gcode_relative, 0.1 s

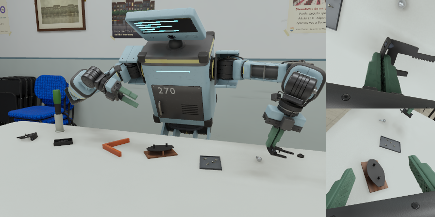R 436 -86 210, -6 89 -45, 80 32 52, 85. L 513 437 109, -15 -31 -94, -25 93 -26, 3. Base. Camera 1408 363 397, -93 -31 -20, -32 95 0

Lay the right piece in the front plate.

T1 G91 G1 X2.5 Y9.5 Z1.9 A1.1 B4.7 C-1.7 S85.0
T2 G91 G1 X-3.2 Y-15.2 Z4.6 A-3.9 B-3.4 C-6.7 S0.0
